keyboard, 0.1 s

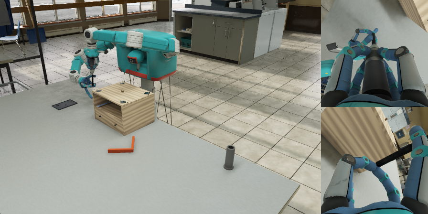R -451 665 1720, 75 13 -65, -62 -21 -76, 0, tips 0 -5 110, 76 0 122, 0 4 109, -76 0 122. L -437 525 1709, -9 99 6, 75 11 -65, 22, tips 0 15 122, 17 0 122, 0 -20 122, -19 0 122. Base. Camera 1588, 0 43 90, 100 0 0

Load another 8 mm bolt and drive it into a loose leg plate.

R> index 2 0 -1 middle 0 1 1 ring -2 0 -1 L> x14
